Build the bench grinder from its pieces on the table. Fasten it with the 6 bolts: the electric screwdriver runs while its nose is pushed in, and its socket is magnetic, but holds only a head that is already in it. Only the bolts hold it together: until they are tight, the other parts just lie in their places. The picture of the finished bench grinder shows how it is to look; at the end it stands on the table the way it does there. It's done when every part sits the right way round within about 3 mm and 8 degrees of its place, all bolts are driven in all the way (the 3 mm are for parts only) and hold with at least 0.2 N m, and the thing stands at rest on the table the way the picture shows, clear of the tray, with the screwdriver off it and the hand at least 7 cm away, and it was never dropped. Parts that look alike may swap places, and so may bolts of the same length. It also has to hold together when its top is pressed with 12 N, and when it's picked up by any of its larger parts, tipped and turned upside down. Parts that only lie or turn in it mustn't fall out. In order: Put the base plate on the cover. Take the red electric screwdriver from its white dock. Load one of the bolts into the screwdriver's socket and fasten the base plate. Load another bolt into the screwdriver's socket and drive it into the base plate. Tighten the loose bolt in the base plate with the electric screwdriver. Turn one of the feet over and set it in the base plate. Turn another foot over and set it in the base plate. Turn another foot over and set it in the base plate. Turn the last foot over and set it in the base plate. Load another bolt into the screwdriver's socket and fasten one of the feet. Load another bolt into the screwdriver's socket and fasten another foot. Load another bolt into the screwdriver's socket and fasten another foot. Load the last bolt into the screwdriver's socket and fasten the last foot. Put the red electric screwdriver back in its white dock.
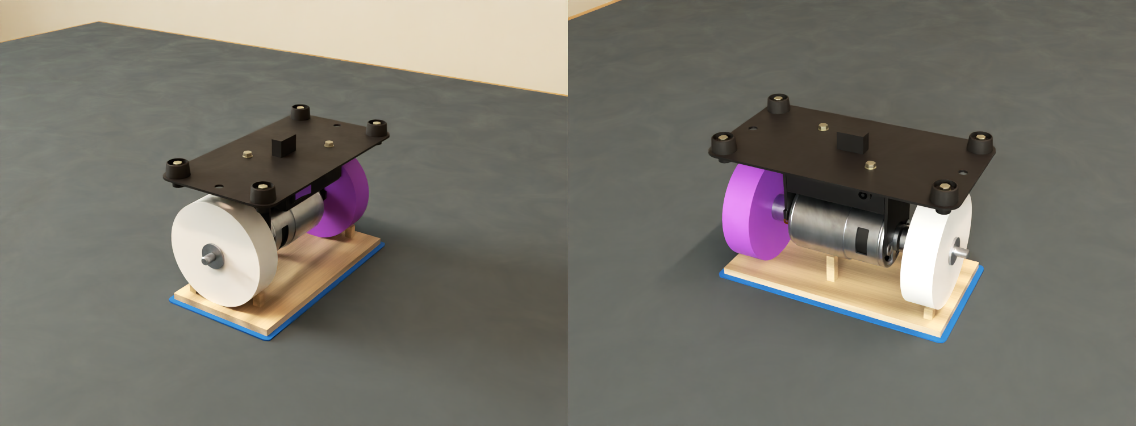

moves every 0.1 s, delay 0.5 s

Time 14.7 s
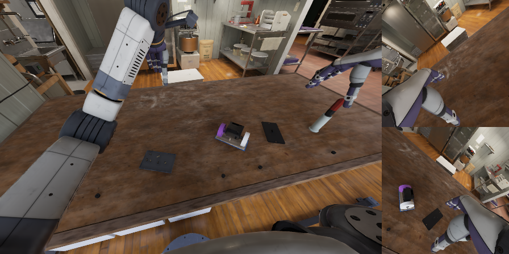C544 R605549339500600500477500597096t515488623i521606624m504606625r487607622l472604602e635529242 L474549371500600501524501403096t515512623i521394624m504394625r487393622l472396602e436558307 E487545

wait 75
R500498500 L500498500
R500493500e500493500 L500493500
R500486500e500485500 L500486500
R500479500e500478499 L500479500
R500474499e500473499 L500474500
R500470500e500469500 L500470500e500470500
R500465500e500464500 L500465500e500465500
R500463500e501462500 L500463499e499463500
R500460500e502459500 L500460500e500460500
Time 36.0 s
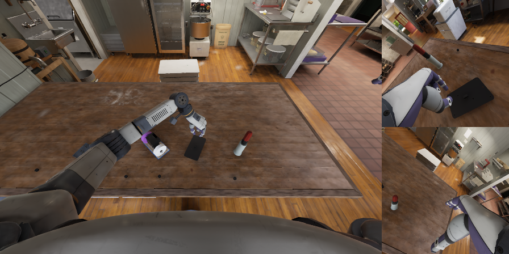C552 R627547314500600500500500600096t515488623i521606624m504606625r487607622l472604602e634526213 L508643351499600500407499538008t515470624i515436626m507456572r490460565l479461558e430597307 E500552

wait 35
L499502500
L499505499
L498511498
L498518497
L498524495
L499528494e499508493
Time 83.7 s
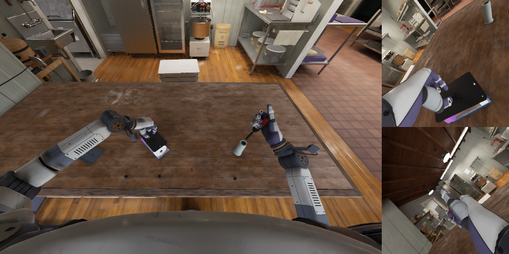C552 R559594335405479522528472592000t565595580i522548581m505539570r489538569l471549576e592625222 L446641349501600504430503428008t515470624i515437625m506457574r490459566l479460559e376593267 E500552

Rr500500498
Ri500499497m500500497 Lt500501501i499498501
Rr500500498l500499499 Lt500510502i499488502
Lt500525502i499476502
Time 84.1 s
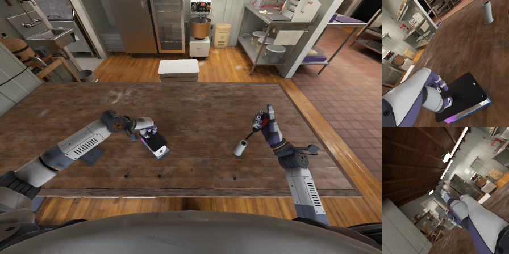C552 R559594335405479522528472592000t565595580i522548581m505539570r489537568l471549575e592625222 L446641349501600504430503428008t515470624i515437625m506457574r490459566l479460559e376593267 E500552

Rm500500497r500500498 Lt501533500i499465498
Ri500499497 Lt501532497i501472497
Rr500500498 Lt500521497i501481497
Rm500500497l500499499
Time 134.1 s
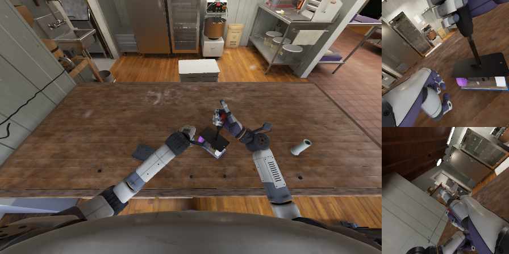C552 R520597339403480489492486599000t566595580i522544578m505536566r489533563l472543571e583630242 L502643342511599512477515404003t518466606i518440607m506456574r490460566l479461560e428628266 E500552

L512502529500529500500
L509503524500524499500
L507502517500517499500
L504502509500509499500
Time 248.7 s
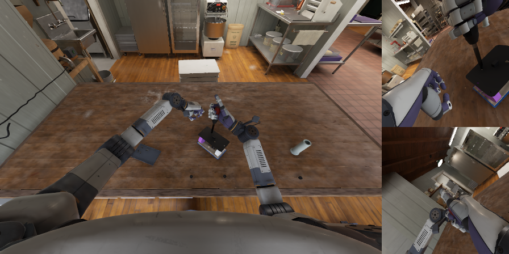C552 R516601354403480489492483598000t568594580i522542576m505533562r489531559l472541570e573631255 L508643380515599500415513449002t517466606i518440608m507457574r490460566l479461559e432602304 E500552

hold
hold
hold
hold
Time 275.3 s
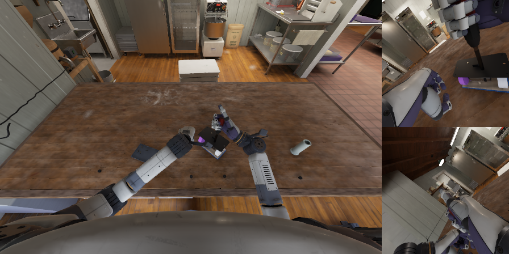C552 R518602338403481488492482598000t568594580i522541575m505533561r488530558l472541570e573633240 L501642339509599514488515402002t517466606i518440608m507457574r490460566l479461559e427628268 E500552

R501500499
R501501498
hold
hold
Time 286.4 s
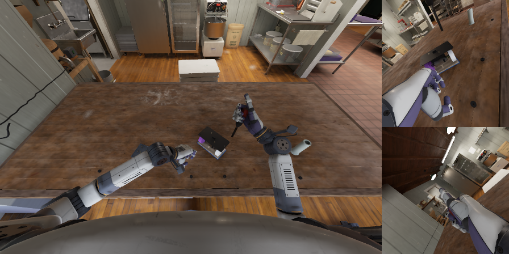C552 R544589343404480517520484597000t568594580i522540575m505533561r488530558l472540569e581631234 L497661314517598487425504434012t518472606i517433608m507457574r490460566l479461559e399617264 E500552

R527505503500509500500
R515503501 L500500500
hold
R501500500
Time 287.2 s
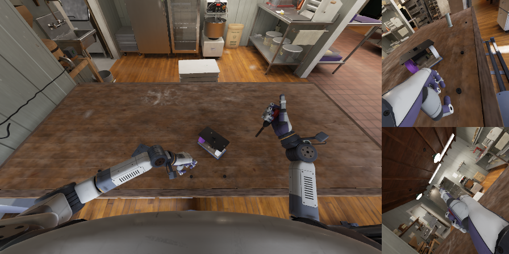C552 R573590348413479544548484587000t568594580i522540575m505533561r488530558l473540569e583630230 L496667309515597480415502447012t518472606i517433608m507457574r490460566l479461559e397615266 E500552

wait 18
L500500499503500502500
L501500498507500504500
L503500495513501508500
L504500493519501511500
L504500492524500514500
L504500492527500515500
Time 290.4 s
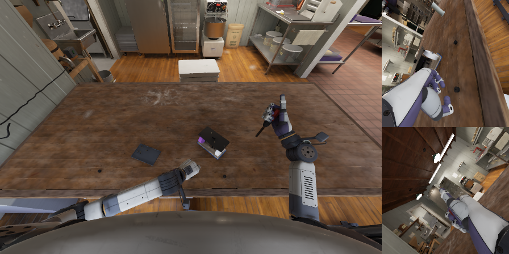C552 R573591348413479544547484587000t568594580i522540575m505533561r488530558l473540569e583630230 L498667307482591538414504449012t517472606i517433608m507457574r490460566l479461559e407625251 E500552

L501509498508500504500
L500508500
hold
hold
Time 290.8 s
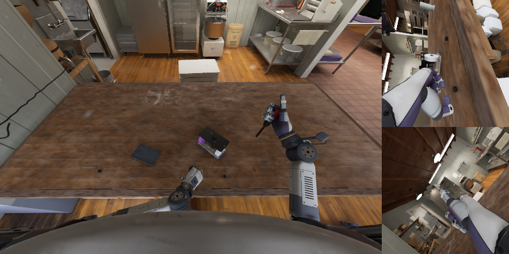C552 R573590348413479544547484587000t568594580i522540575m505533561r488530558l473540569e583630230 L499667305466569564413504450012t517472606i517433608m507457574r490460566l479461559e413629244 E500552

hold
hold
hold
L500501500
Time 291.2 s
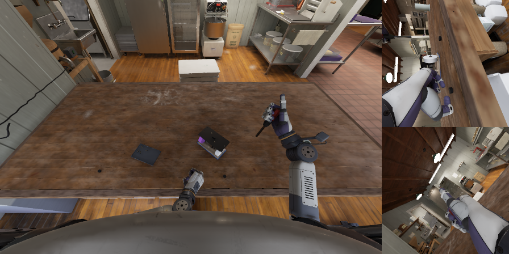C552 R573590348413479544547484587000t568594580i522540575m505533561r488530558l473540569e583630230 L499670305464563568413504450012t517472606i517433608m507457574r490460566l479461559e415630242 E500552

L500502500
L500504500
L500504500
L499504500
L499503500
L499503500
L500503500
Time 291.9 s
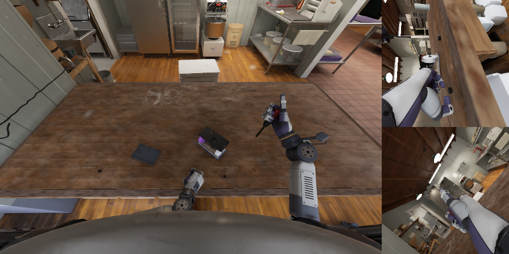C552 R573590348413479544547484587000t568594580i522540575m505533561r488530558l473540569e583630230 L499671305464564568413504450012t517472606i517433608m507457574r490460566l479461559e415630242 E500552

hold
L501502500
L500502500
L500502500
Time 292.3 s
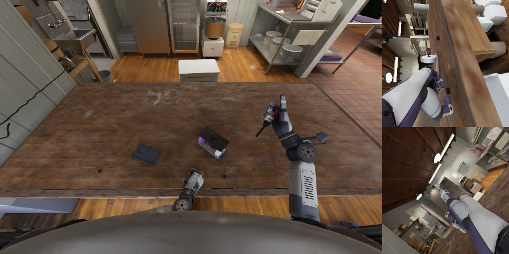C552 R573590348413479544547484587000t568594580i522540575m505533561r488530558l473540569e583630230 L499672305464564568413504450012t517472606i517433608m507457574r490460566l479461559e415630242 E500552

L499502500
L500500500
hold
Lt501501501
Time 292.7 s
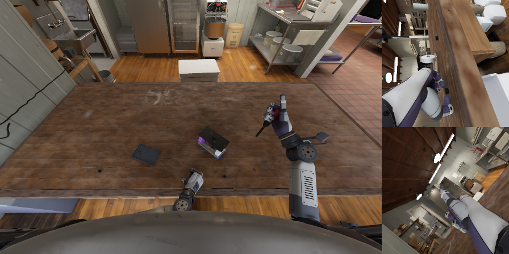C552 R573590348413479544547484587000t568594580i522540575m505533561r488530558l473540569e583630230 L499673305464564568413504450012t517472606i517433608m507457574r490460566l479461559e415630242 E500552

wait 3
L499501499
L499504499
L499505499t501499500i500502499
L500505499t501496499i500504498m500500498r500499498l500499498
Lt502495499i501506498m500500497r500500497
Lm500500497l501500497
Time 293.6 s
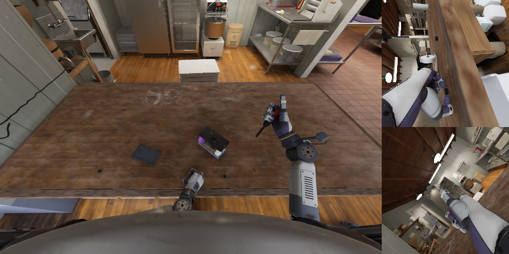C552 R573590348413479544547484587000t568594580i522540575m505533561r488530558l473540569e583630230 L499673305464564568413504450012t517472606i517433608m507457574r490460566l479461559e415630242 E500552

Lm500500497r500500497l501500498
Lt502497500m500500497r500500497l501500498
Li501503499m500500497l500500498
Lt502497500i501504500m500500497r500500497l500500498
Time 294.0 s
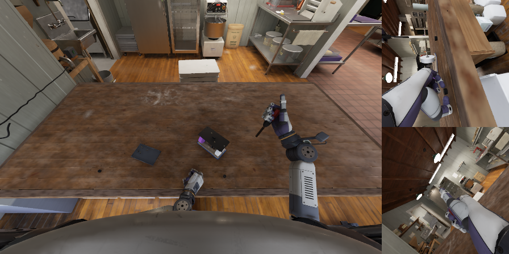C552 R573590348413479544547484587000t568594580i522540575m505533561r488530558l473540569e583630230 L499674305464563569413505450009t516470605i518435607m507457572r490460564l479460558e415630242 E500552

Lm500500497l500500498
Lt502497500m500500497r500500497l500499498
Li500504499m500500497r499499498l500499498
Li500505499
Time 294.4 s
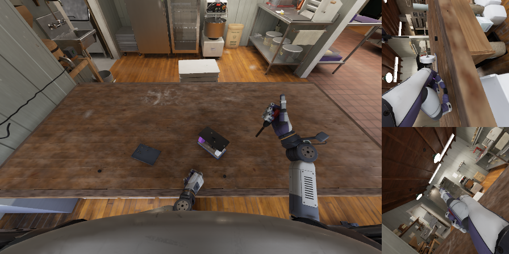C552 R573590348413479544547484587000t568594580i522540575m505533561r488530558l473540569e583630230 L499673305464563569413505450005t516467605i518437606m507457569r491460561l480460555e415630242 E500552

Lt502497499m500499498r499499499l500499499
Li501505499r500499499l500499499
Lm500499499
Lm500499499r500499499l500499499
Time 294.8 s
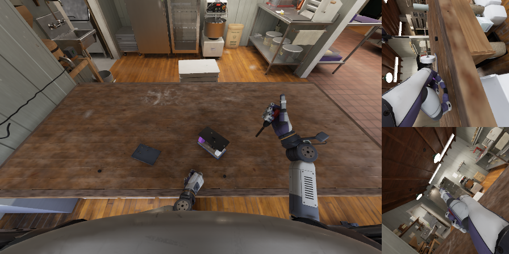C552 R573590348413479544547484587000t568594580i522540575m505533561r488530558l473540569e583630230 L499673305464563569413505450003t516466605i518438607m507457565r490460558l479460553e415630242 E500552

L498503499t501498500i500503499m500499500r500498499
L498502499499500501500t501499500m500500501r500499500l500500501
L499499499497500500500i500502500m500501502r500500501
L499497499494500498500t501500501m500501503r500501502l501501502
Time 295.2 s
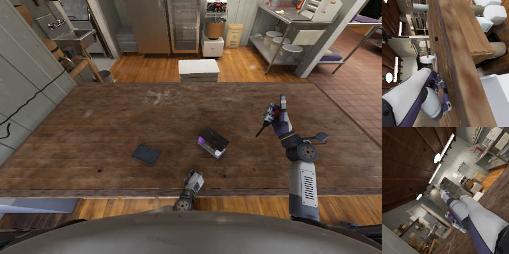C552 R573590348413479544547484587000t568594580i522540575m505533561r488530558l473540569e583630230 L499673305465563569413505451003t517466605i518439607m507455563r490458556l478458551e415630242 E500552

L499496500489500494500m500501503r500501503l501501502
L500495501483500490500m500500503l501501502
L500495502478500487500r500500502l500501502
L500496502476500486500m500500502r500500502
L499498501475500485500
L499499501474500485500m500500502l500500501
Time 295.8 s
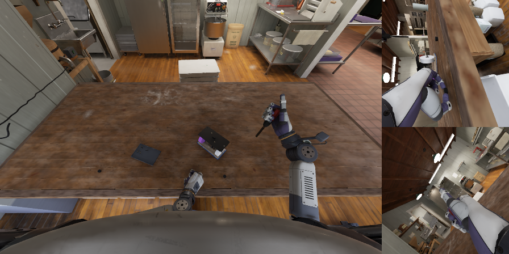C552 R573590348413479544547484587000t568594580i522540575m505533561r488530558l473540569e583630230 L499673304465568565413503450004t517467606i518439607m507456565r490458558l479459553e414630242 E500552

L499499501474500485500i500501500e483487526
L500500501474500485500t500499499
L500501501474500485500r500501501
L499502500474500485500t500498499
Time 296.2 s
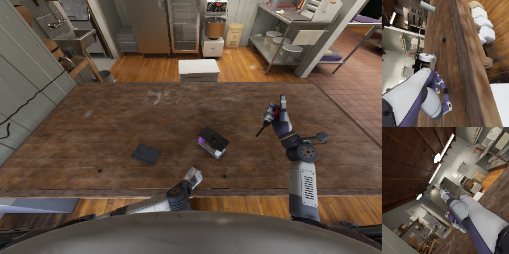C552 R573590348413479544547484587000t568594580i522540575m505533561r488530558l473540569e583630230 L499672304476585546414503449004t517467606i518439607m507456568r490459560l479460555e410628246 E500552

L499501500474500485500
L499502500474500485500l501500501
L500501501475500485500
L499501500477500487500t500499500
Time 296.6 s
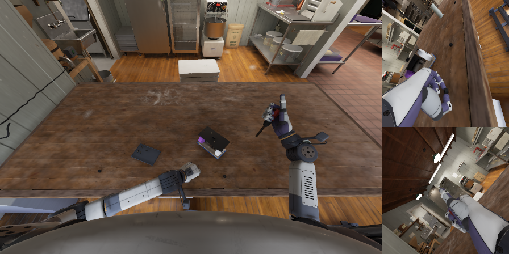C552 R573590348413479544547484587000t568594580i522540575m505533561r488530558l473540569e583630230 L500673303494599515414503448004t517467606i518439608m507456569r490459561l478460555e404623255 E500552

L500500500482500490500
L500500499487499493500
L501500500493499496500
L500500499
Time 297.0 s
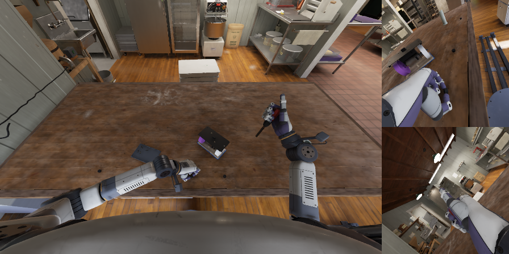C552 R573590348413479544547484587000t568594580i522540575m505533561r488530558l473540569e583630230 L500673302516596477415501448004t517467606i518439608m507456569r490460562l479460556e399617265 E500552

L500500499500500499500
hold
hold
hold
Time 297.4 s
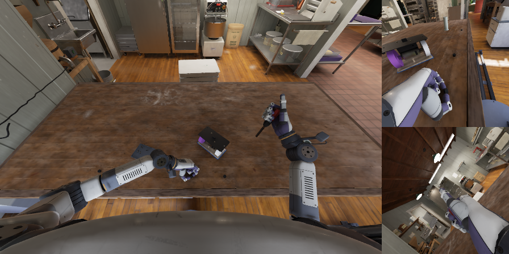C552 R573590348413479544547484587000t568594580i522540575m505533561r488530558l473540569e583630230 L501673301527587458415500447004t517467606i518439608m507456569r490460562l479460556e399616268 E500552

hold
L500501500
L500502500
L500503500
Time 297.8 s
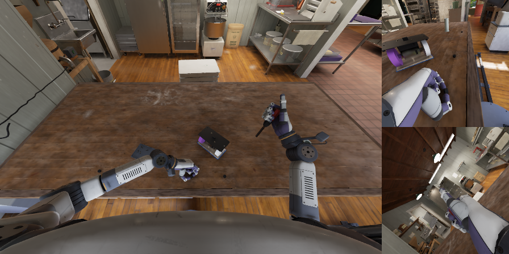C552 R573590348413479544547484587000t568594580i522540575m505533561r488530558l473540569e583630230 L501673301528585456415501447004t517467606i518439608m507456569r490460562l479460556e399616267 E500552

L500502500
L500502500
L500502500
L500502500
L500500500
hold
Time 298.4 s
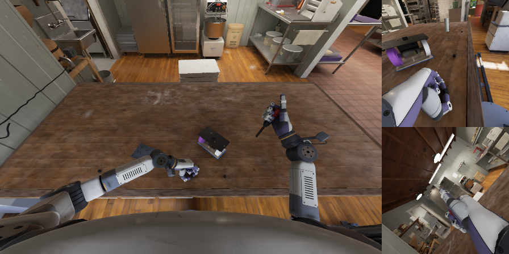C552 R573590348413479544547484587000t568594580i522540575m505533561r488530558l473540569e583630230 L501674301528585456415501447004t517467606i518439608m507456569r490460562l479460556e399616267 E500552

hold
hold
hold
hold
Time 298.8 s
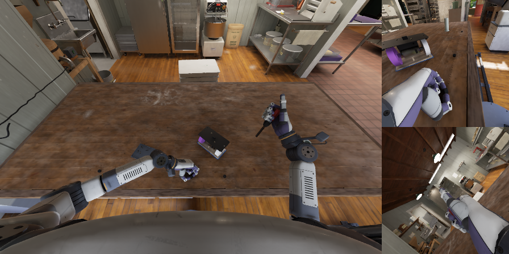C552 R573590348413479544547484587000t568594580i522540575m505533561r488530558l473540569e583630230 L501674301528585456415501447004t517467606i518439608m507456569r490460562l479460556e399616267 E500552

hold
Lt500499500i500501500
Lt500502500i500498500
Lt500504501i500496500
Lt500505502
Lt500503501
Lt500502500
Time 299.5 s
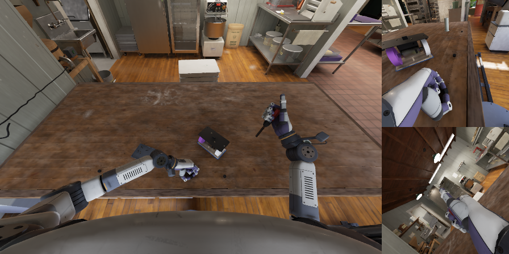C552 R573590348413479544547484587000t568594580i522540575m505533561r488530558l473540569e583630230 L501674301528585456415501447004t517467606i518439608m507456569r490460562l479460556e399616267 E500552

Lt499502499
hold
hold
hold
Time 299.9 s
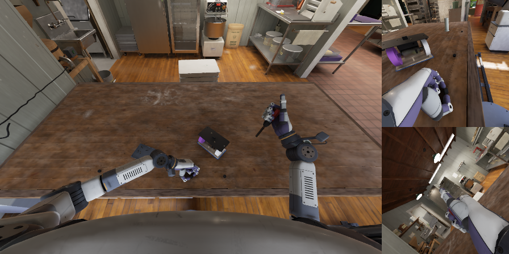C552 R573590348413479544547484587000t568594580i522540575m505533561r488530558l473540569e583630230 L501674302528585456415501447009t518470607i518435608m507456570r490460562l479460556e399616267 E500552

hold
hold
hold
hold
hold
hold
hold
Lt500500501
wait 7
L501500499502500502500
L503501499506500504500
L504501498512500507500
L505501498519500510500
L504500497524500513500t499500500
L504500498526500515500
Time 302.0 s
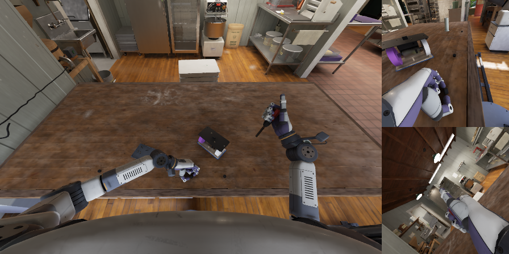C552 R573590348413479544547484587000t568594580i522540575m505533561r488530558l473540569e583630230 L501674302528585456415501447011t517471606i518435608m507456570r490460562l479460556e399616267 E500552

L502499499527500516500
L501499499527500516500
L500498499528500516500m500500501r500500501l500500501
L500499499528500516500t501500500m500500503r500500502l500500502
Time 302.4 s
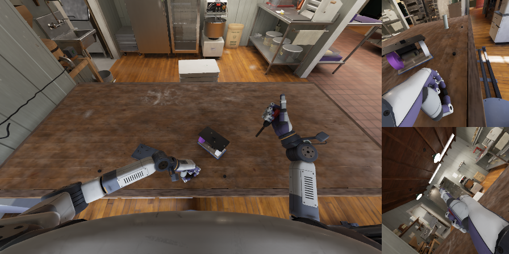C552 R573590348413479544547484587000t568594580i522540575m505533561r488530558l473540569e583630230 L502674302519594473415502447011t518472606i518435608m507456570r490460562l479460556e400618265 E500552

L501499499528500516500m500500503
L501499499527500516500m500500503r500500502
L500499499527500516500r500500502l500501501
L500500499527500516500
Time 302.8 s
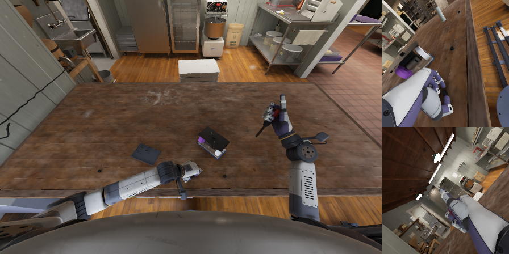C552 R573590348413479544547484587000t568594580i522540575m505533561r488530558l473540569e583630230 L502674303499600507415503448011t517472606i518435608m507456570r490460562l479460556e404623257 E500552

L501501498523500513500l500501501
L501501499519500511500m499500501
L501501500512500507500
L500502500m500500501
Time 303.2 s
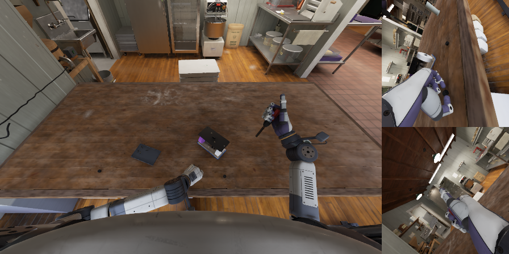C552 R573590348413479544547484587000t568594580i522540575m505533561r488530558l473540569e583630230 L501673304479589541414504449011t517472606i518435608m507456573r490460565l479460558e411628248 E500552

L500502500502500501500
hold
hold
hold
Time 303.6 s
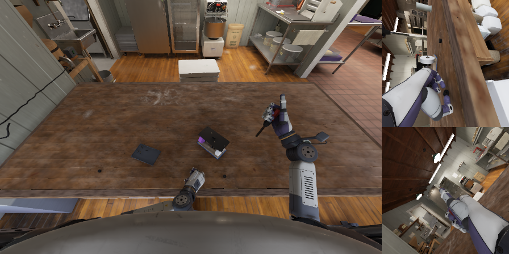C552 R573590348413479544547484587000t568594580i522540575m505533561r488530558l473540569e583630230 L501672304466569564414504450011t518472606i518435608m506456574r490460566l479461559e416630243 E500552

hold
Lt500497500i500503500
Li500503499m500500499
Lt501495499i501505498m500500497r500500497l500500498
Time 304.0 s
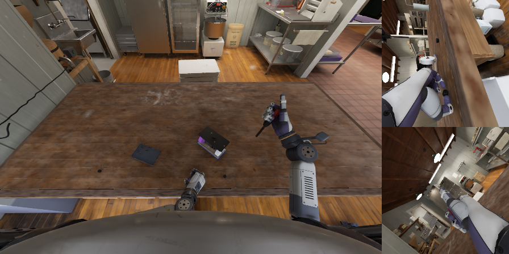C552 R573590348413479544547484587000t568594580i522540575m505533561r488530558l473540569e583630230 L501673304465566566413504450011t517472606i518435608m506456574r490460566l479461559e417631242 E500552

Lt501496498i501504498l501500497
Lt500498499i500502499m500500497r500500497
Lt500498499i500502499m500500497r500500497l501500497
Lm500500497r500500497
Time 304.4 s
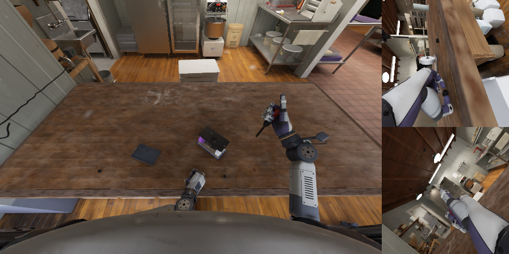C552 R573590348413479544547484587000t568594580i522540575m505533561r488530558l473540569e583630230 L501673304465566566413504450009t517471606i518436608m507456574r490460566l479461559e416631243 E500552

Lt500497499i500503499m500500497l500500498
Lm500500497r500500497l500500498
Li500504499m500500497l500500498
Lt500497499m500500497r500499497l500499498
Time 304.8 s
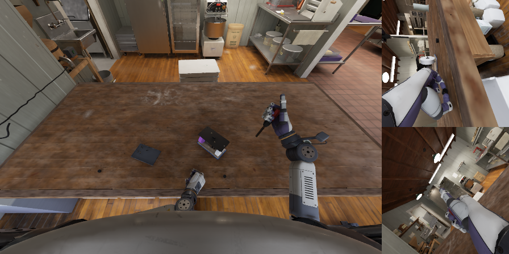C552 R573590348413479544547484587000t568594580i522540575m505533561r488530558l473540569e583630230 L501673304465566566413504450004t518467605i518439606m507456571r490460563l480461557e416631243 E500552

Lm500500497
Li501504499l500499499
Lm500499498r499499499l500499499
Lt501496499
